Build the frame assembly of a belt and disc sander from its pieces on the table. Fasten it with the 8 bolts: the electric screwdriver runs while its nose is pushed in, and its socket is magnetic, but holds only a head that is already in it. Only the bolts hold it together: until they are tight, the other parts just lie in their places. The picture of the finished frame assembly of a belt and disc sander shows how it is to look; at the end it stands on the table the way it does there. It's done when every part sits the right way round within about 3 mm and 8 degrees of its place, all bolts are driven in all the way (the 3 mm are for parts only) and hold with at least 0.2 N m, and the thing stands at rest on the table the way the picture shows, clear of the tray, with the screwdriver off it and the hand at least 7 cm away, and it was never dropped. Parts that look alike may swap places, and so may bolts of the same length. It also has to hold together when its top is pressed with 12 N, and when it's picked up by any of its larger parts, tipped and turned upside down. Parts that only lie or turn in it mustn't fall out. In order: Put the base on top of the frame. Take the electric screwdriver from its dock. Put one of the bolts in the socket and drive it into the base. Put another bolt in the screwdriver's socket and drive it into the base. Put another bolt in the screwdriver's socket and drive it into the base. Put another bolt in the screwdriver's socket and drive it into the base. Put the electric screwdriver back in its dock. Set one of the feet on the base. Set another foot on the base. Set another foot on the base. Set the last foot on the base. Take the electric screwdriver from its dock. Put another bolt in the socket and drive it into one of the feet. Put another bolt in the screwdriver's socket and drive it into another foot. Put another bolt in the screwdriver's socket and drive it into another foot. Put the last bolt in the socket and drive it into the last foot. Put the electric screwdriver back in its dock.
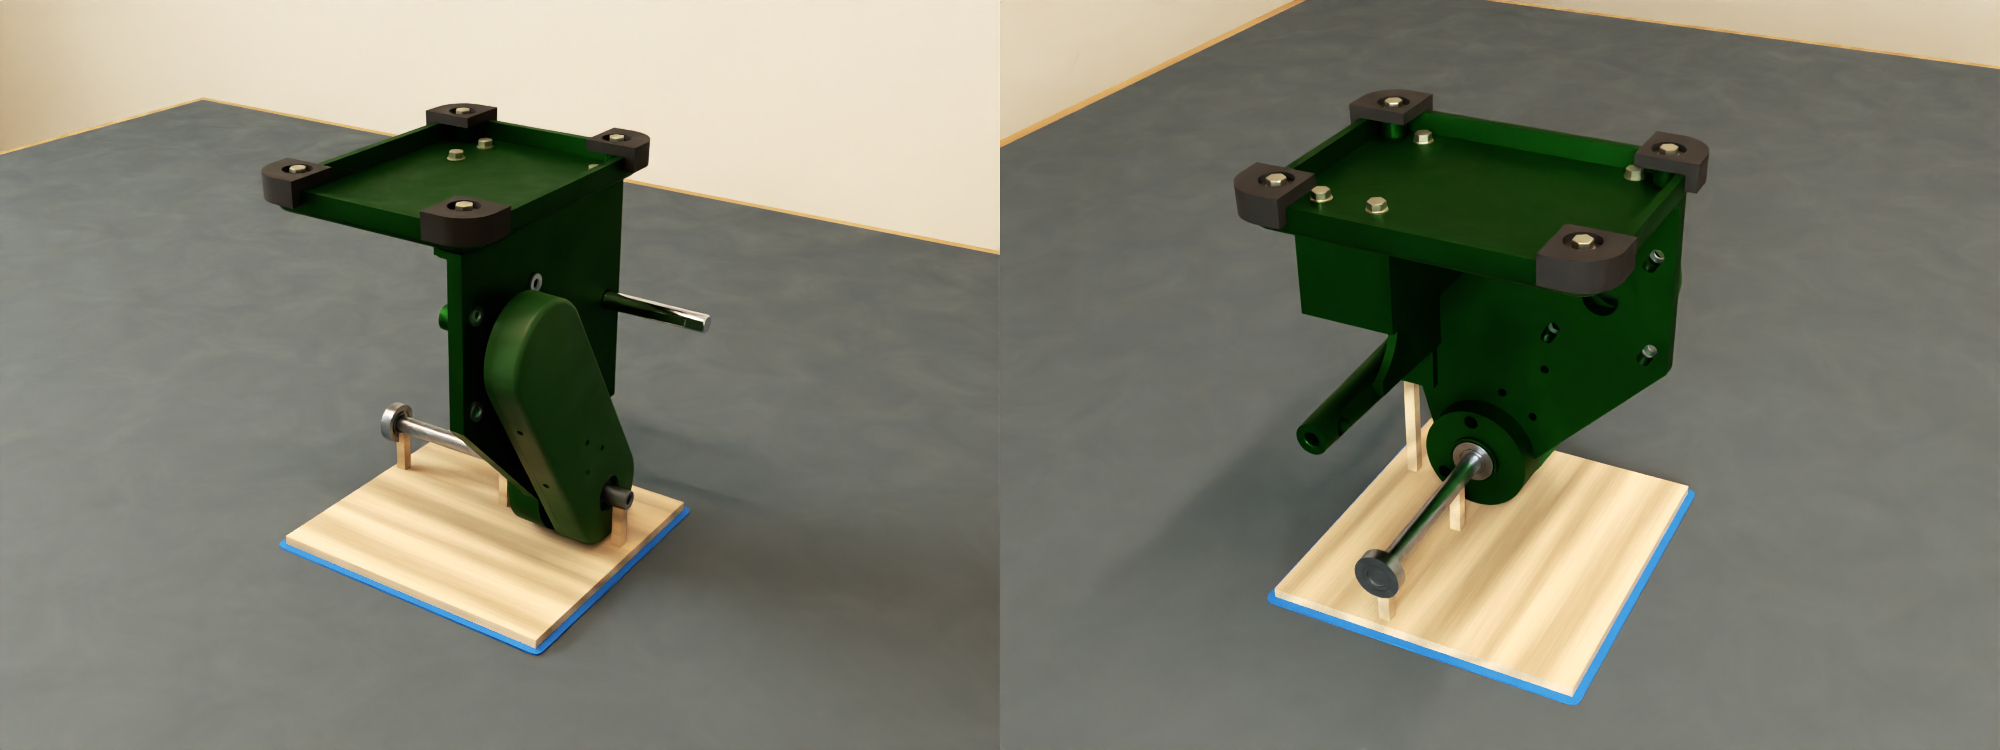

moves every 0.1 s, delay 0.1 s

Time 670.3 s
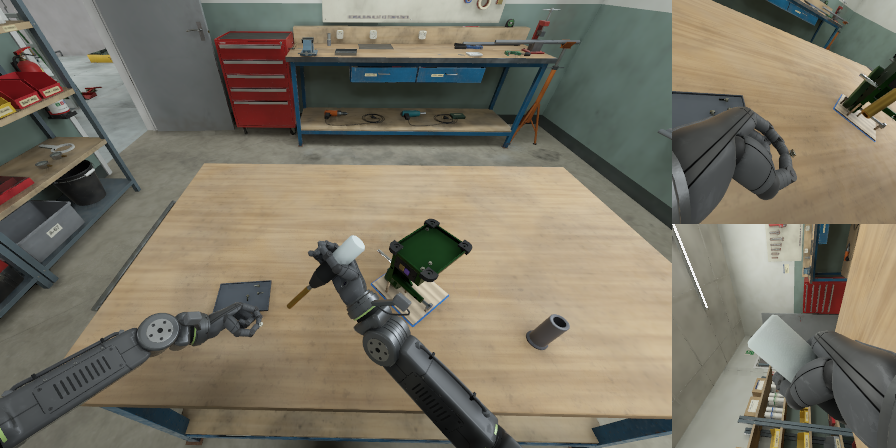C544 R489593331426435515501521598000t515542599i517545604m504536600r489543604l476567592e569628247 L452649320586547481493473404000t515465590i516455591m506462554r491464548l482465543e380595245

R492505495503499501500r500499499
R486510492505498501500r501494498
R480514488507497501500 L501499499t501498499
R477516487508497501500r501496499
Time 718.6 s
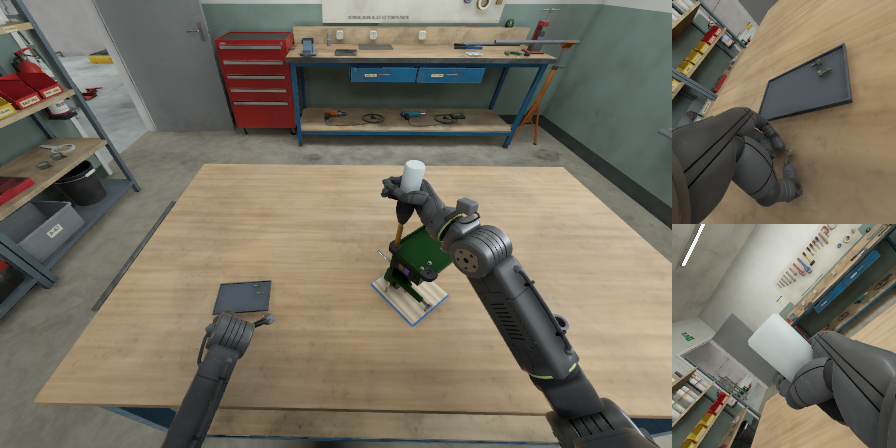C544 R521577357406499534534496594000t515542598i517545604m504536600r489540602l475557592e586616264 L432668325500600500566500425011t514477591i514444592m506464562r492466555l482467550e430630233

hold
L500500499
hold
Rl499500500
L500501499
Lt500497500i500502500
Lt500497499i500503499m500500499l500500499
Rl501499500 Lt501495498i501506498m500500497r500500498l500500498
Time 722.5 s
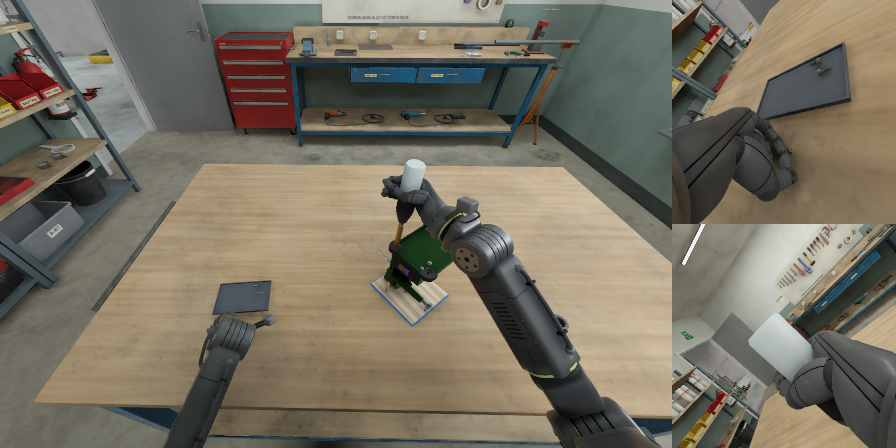C544 R521576357406500534534496594000t514542598i517545604m504536600r489540602l476557592e586616264 L433668325500600501567501426000t515466589i516453590m506463556r492466550l482466545e431630233

Lr499499498
L500502499t501496498i501504498m500500498l500499498
hold
Lr500499499
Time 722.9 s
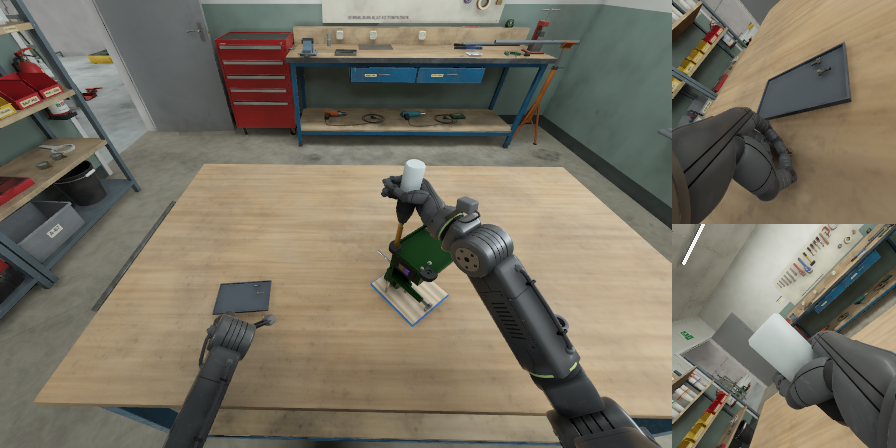C544 R521576357406500534534496594000t514542598i517545604m504536600r489540602l476556592e586616264 L433668325500600501567501426000t515466588i516454590m506463554r491465548l482465544e431630233

Lt500496499
hold
hold
Rl499500500 Le547504494
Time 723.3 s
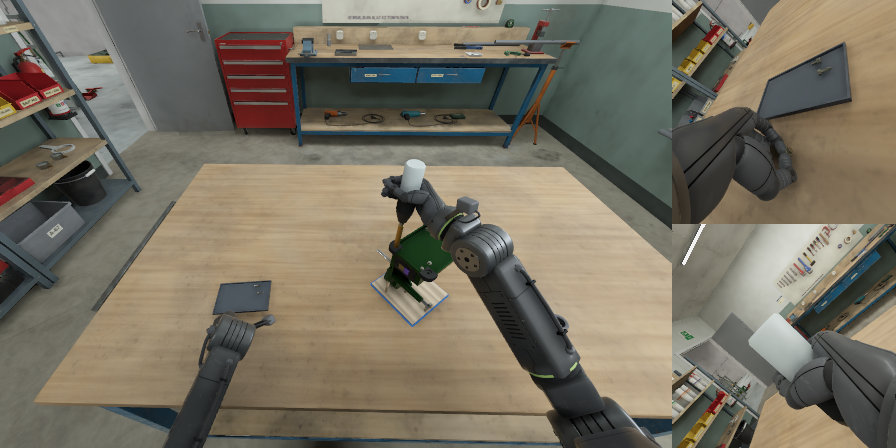C544 R521576357406500534534496594000t514542598i517545604m504536600r489540602l476556592e586616264 L433668325500600501567501426000t515466589i516453590m506463553r491464547l482465543e431630233

hold
hold
Rl501499500 Li501505498
hold
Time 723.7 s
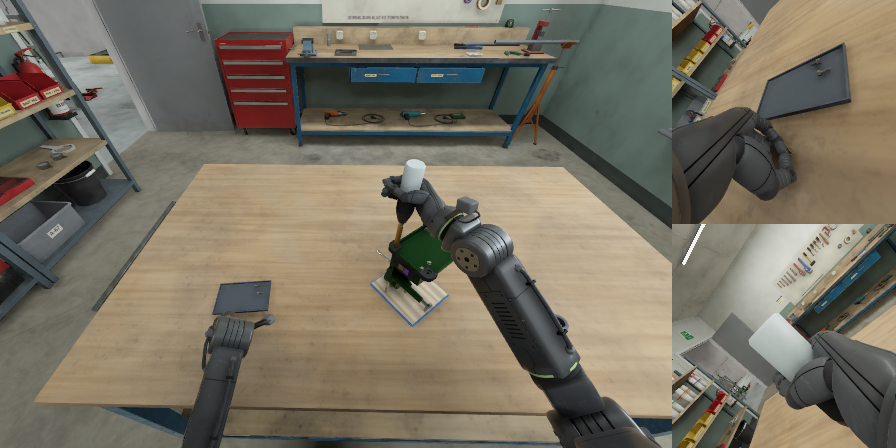C544 R521576357406500534534496594000t514542598i517545604m504536600r489540602l475557592e586616264 L432668325500600501567501426000t515465589i516453590m506463553r491464547l482465543e442631231

Lt501497499
Li500504499
Lt501498499
Rl499500500 Li500503499
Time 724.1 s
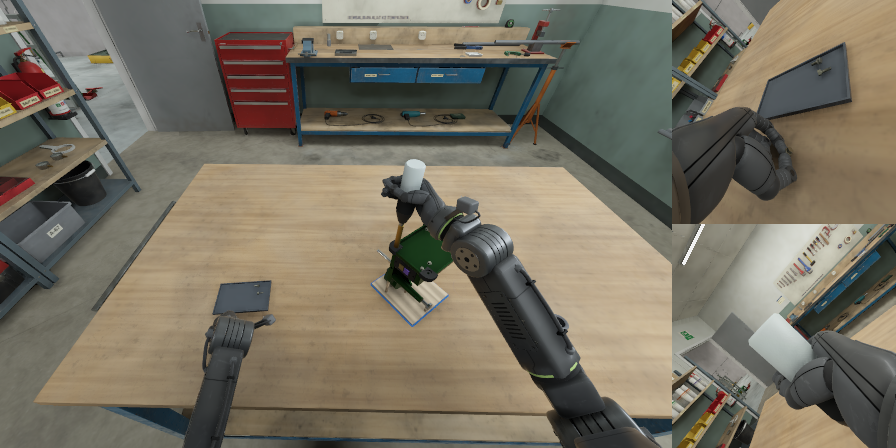C544 R521576357406500534534496594000t514542598i517545604m504536600r489540602l476556592e586616264 L433668325500600501567501426000t515465589i516453590m506463553r491464547l482465543e442631231

hold
Lt500498500
hold
Rl501499500
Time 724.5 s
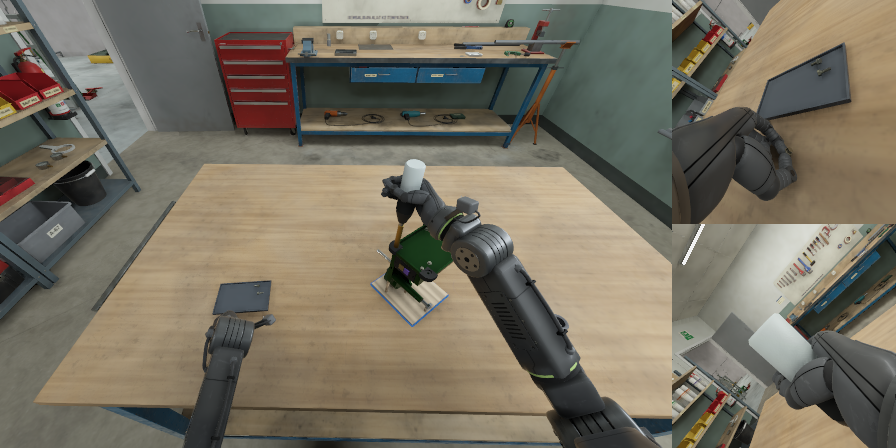C544 R521576357406500534534496594000t514542598i517545604m504536600r489540602l475557592e586616264 L433668325500600501567501426000t515466589i516453590m506463553r491464547l482465543e442631231

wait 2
Lt501499499m500500501l500500501
hold
R500497500
R499493500 L500501499
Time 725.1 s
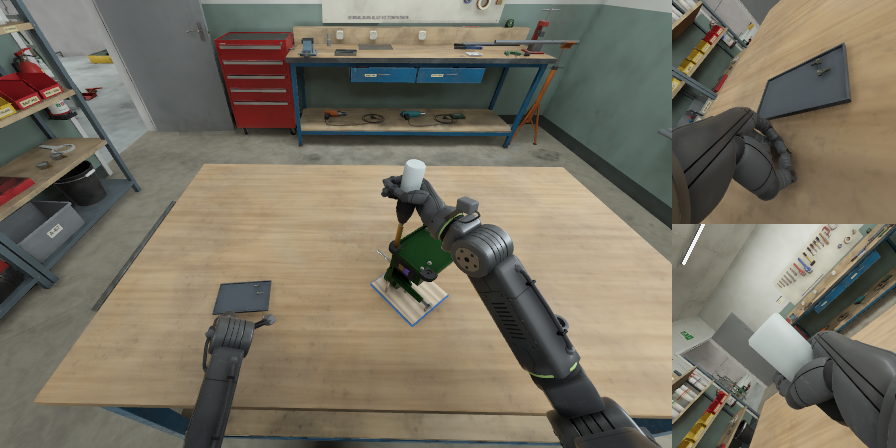C544 R521576357406500534534496594000t514542598i517545604m504536600r489540602l476556592e586615264 L433668325500600501567501426000t515466589i516453590m506463554r491464547l482465544e442631231

R497488498500499502500 Lr500500501
R494484495500499504500t506525482 L500499499
R488485489499497508500 L500496498
R481491484499496512500 L500493498
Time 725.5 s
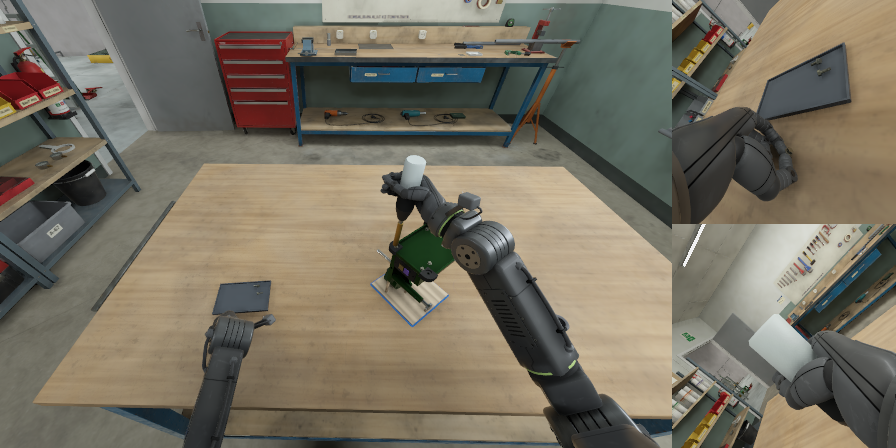C544 R520573357406497533533497594000t514542598i517545604m504536600r489540602l476556592e584616265 L433668324500600501567501426000t515466589i516454590m506463554r491464548l482465544e442631231

R474500478498495516500 L500489499
R469507474498494519500 L500487499502501499500t500498500
R465515472498493521500 L501486498504503497500
R463520471498492523500 L502488497506505495500
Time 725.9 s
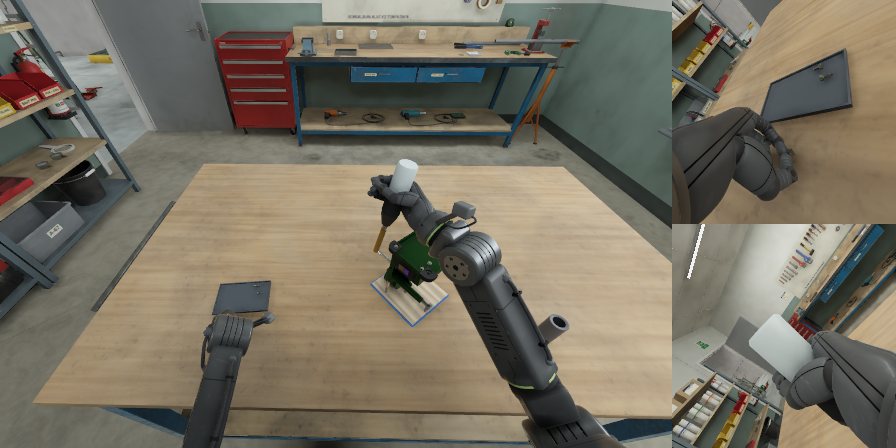C544 R511573349406479527527505596000t514542598i517545604m504536600r489540602l476556592e574623258 L433665324500600502566501425000t516466589i516454590m506463554r491464548l482465544e442631230

R463525471498492523500 L503490497508506493500t500497499e485498486
R463530470498492523500 L505492497511508491500e474496482
R464534471497492522500 L506493496512509490500i500503499e465494480
R466535472497492521500 L506493495513510489500
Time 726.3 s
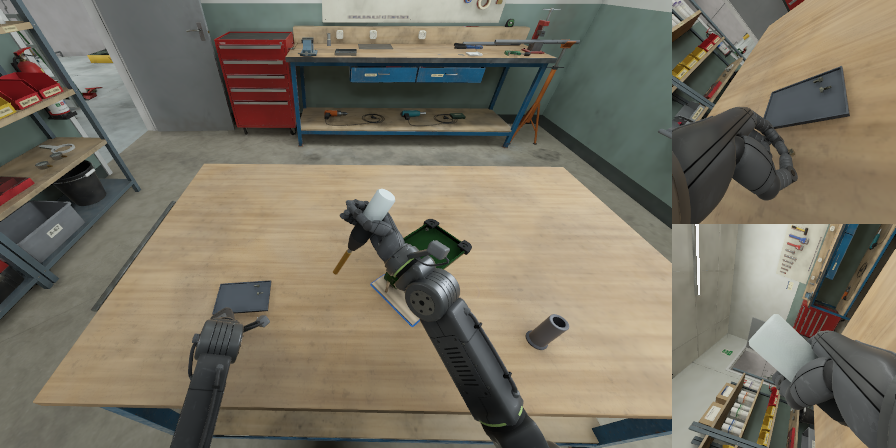C544 R501579341412457521517512598000t514542598i517545604m504536600r489540602l476556592e568627251 L434662324507599509562503421000t515466589i516454590m506463554r491464548l482465544e438631227

R470533476498493518500t507525482l499500500 L507493495513510489500
R476529480498494515500 L507494495513510489500
R484520486499496511500 L507494496513510489500t501497499
Rl501499500 L507495495513510489500
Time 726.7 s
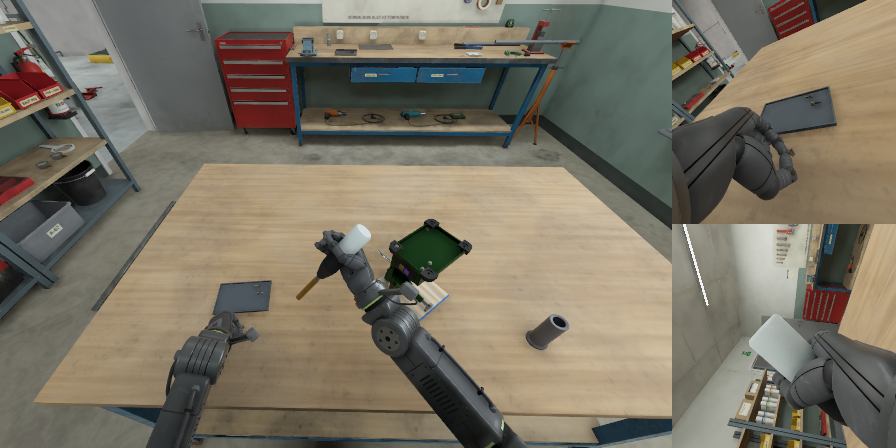C544 R490591332423437515505518598000t514542598i517545604m504536600r489540602l475557592e570628248 L437659323523594523552509415000t515466590i516454591m506463554r491464548l482465544e428628218

L506494495513509489500
L506494496513509489500
L507494497512510489500i501504498
L507495497512510489500
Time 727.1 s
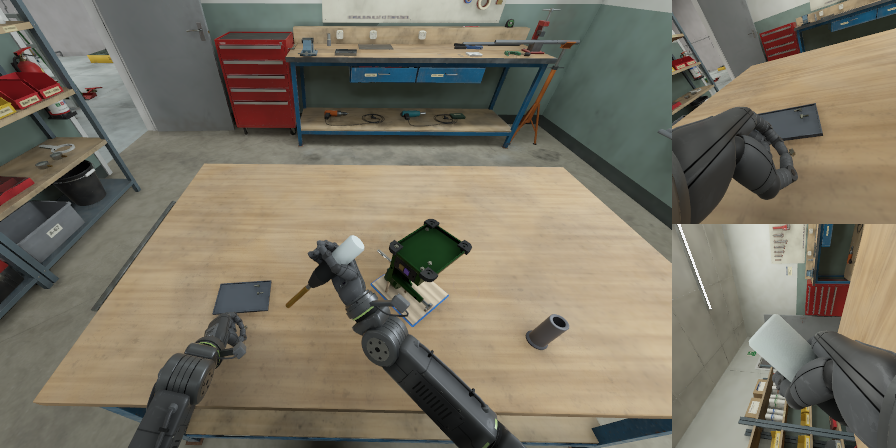C544 R489593331426435514503518598000t514542598i517545604m504536600r489540602l476556592e570627249 L440657322537586534544516411000t516466590i516454591m506463554r491464548l482465544e420624212

L506495497510510489500
L506495497506510488500
L506494497501510488500
L506494498497510488500
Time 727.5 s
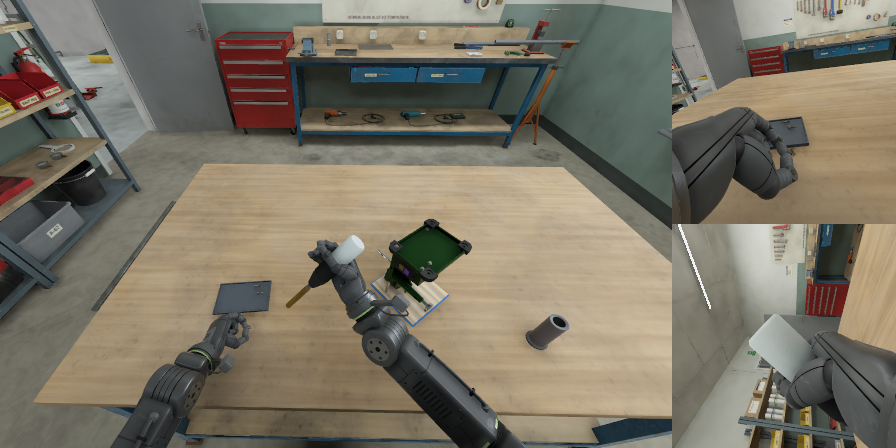C544 R489593331426435514503518598000t515542598i517545604m504536600r489540602l476556592e570627249 L442656322552577536535520408000t516466590i516455591m506463554r491464548l482465544e409619213

L507493499493510489500t500497498
L507493499490510489500
L508493499489511489500e456473532
L508494498489511489500i500503498
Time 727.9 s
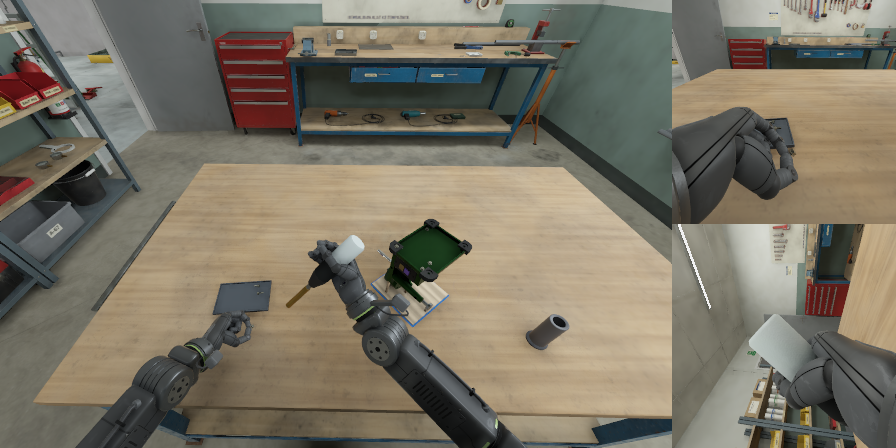C544 R489593331425435514503518598000t514542598i517545604m504536600r489540602l476556592e570627249 L445654321566571524526508404000t516466590i516455591m506463554r491464548l482465544e395612221

L507494498488511488500
L507493499488511488500
L507493499488511489500
L506493499488510489500
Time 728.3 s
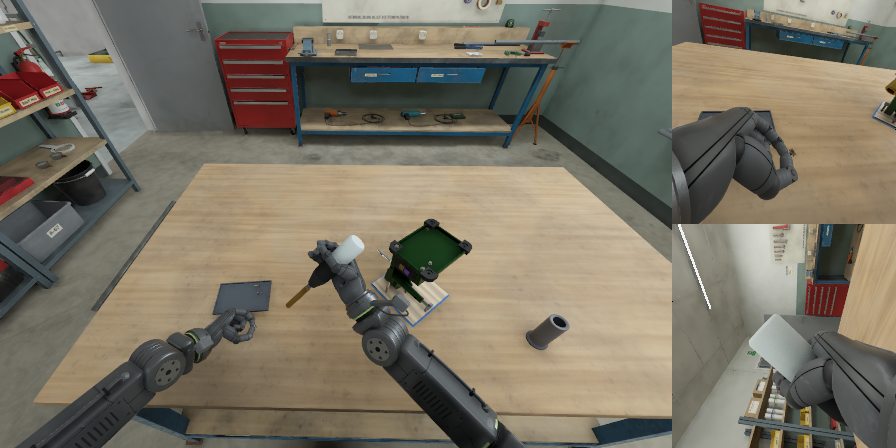C544 R489593331425435514503518598000t514542598i517545604m504536600r489540602l476556592e570627249 L448652321577563506514492401000t516466590i516455591m506463554r491464548l482465544e384602233

L506494499489510490500
R501499498 L507494499489510490500
L508494499491509490500
L508494498492508491500
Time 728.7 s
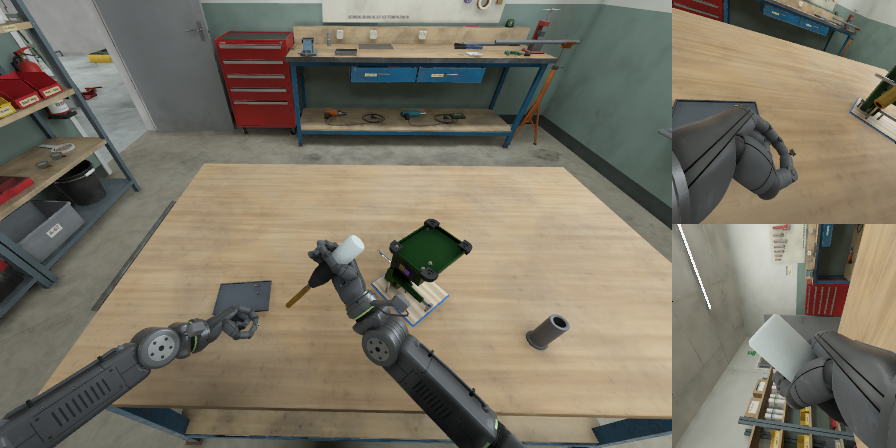C544 R489593331426435514503518598000t514542598i517545604m504536600r489540602l476556592e570627249 L450650320583555491503480402000t516466590i516455591m506463554r491464548l482465544e381599239

L505496498495506494500
L503497499
hold
hold
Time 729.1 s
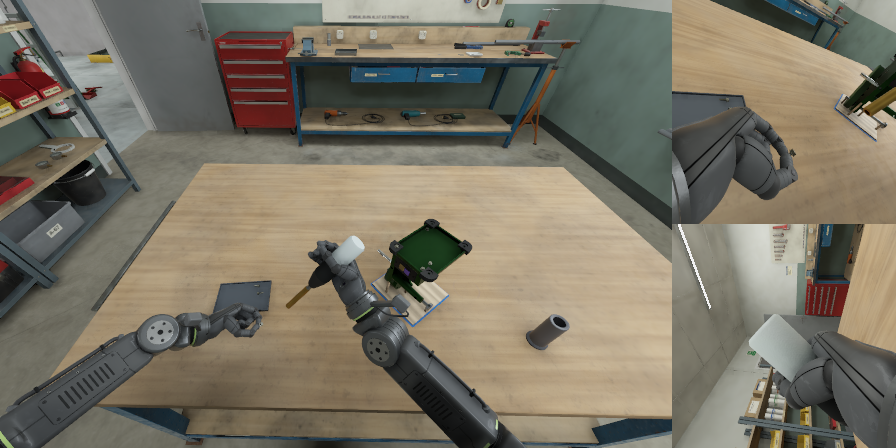C544 R489593331425435514503518598000t514542598i517545604m504536600r489540602l476556592e570627249 L452649320586547481493473404000t516466590i516455591m506463554r491464548l482465544e383601241

hold
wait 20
R497505500498501501500
R493515501495503503500 L501499499
R487525502493504505500
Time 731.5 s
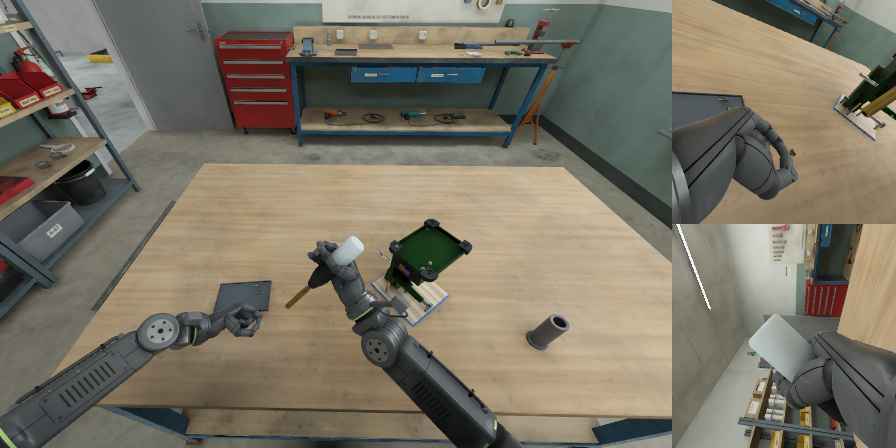C544 R488595331427434516504520598000t515542598i517545604m504536600r489540602l476556592e568628248 L452649320586547480493473404000t516466590i516455591m506463554r491464548l482465544e383601241

R483531503491505507500 L502499499
R482531502492505506500 L502498499
R482529501493504505500
R484522499495502503500 L502498499t499497499
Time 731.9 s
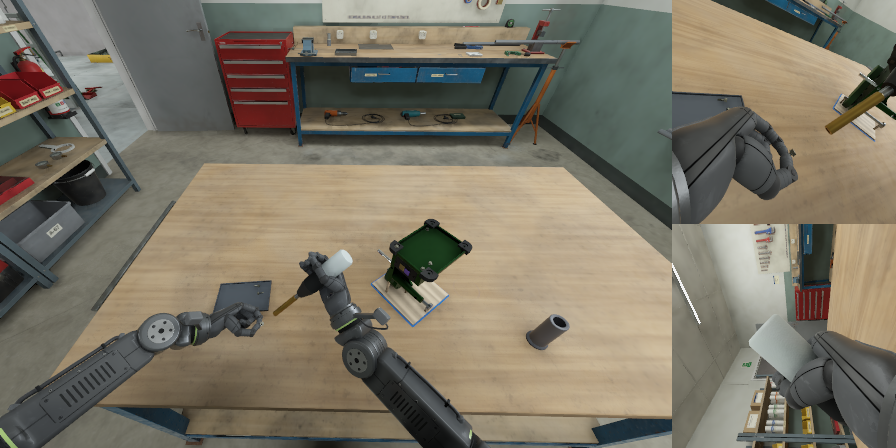C544 R483604333432431525507528596000t514542598i517545604m504536600r489540602l476556592e561630246 L452649320586547480493473404000t516466590i516455591m506463554r491464548l482465544e383601241

R488515498497501502500
R492508497
R496503498
hold
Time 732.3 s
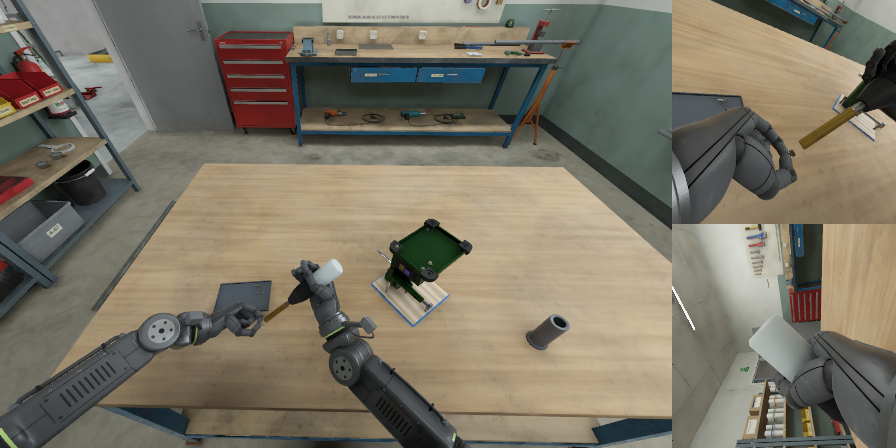C544 R479610332434430528507532595000t514542598i517545604m504536600r489540602l476556592e556630245 L453648320586547480493473404000t515466590i516455591m506463554r491464548l482465544e383601241

L501498499
hold
Rr501498500
Lt501497498
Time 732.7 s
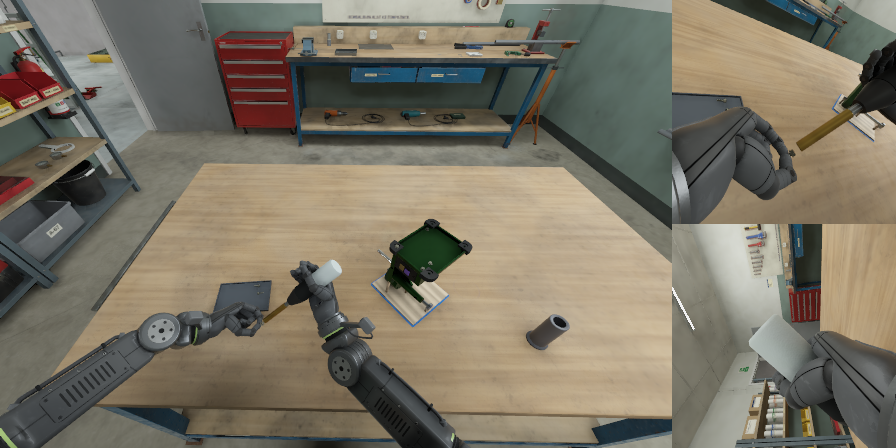C544 R479610333434430528507532595000t515542598i517545604m504536600r489540602l476556592e556630246 L453648320586547480493473404000t515466590i516455591m506463554r491464548l482465544e383601241

Rr500499500
Rr500501500
hold
Rr500500499
Rr501497499
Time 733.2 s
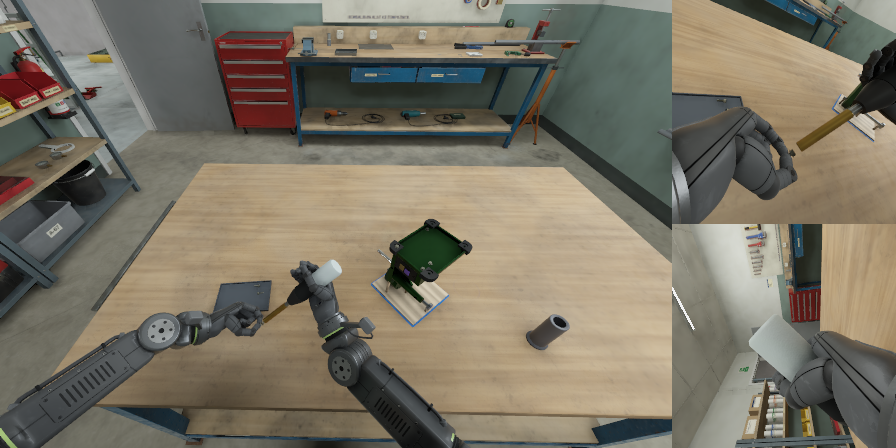C544 R479610333434430528507532595000t515542598i517545604m504536600r490540602l476556592e556630246 L453648320586547480493473404000t515466590i516455591m506463554r491464548l482465544e383601241

Rr501496498
Rr500497499
Rr500499500
Rr500500501
hold
Rr500500499
Rr500500499
hold
Rr500498500
hold
L502498500
Rr500499500 L503497500
Rr500501500 L504496501
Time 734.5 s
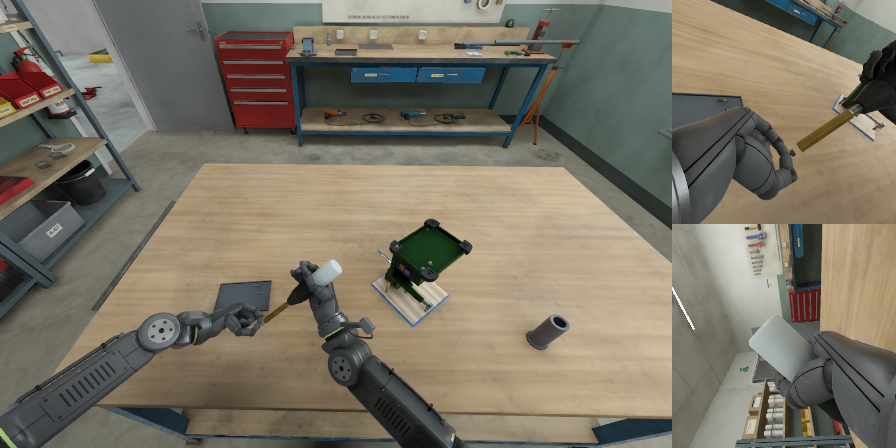C544 R479610333434430528507532595000t515542598i517545604m504536600r490540603l476556592e556630246 L453648320586547480493473404000t515466590i516455591m506463554r491464548l482465544e383601242

L504496501
hold
Rr501497499
Rr501496498 L502499499
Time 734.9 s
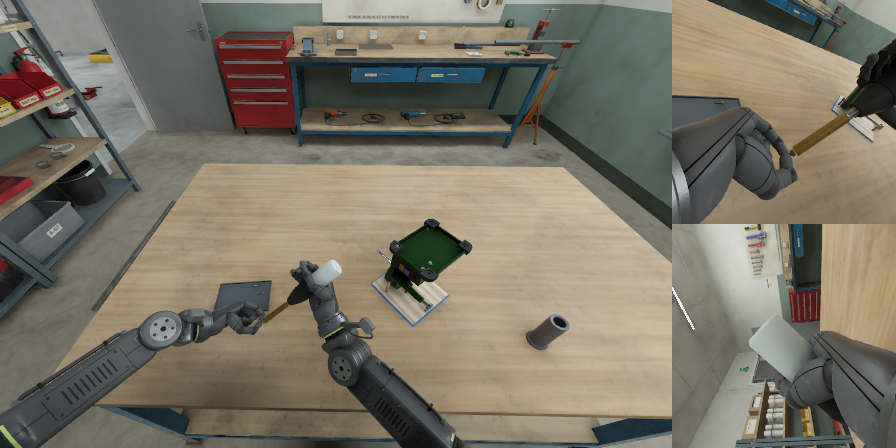C544 R479610333434430528507532595000t514543598i517545604m504536600r490541603l476556592e556630246 L454647321586547480493473404000t515466590i516455591m506463554r491464548l482465544e383601242

L502499500
Rr500499500
Rr500501501
L500498499
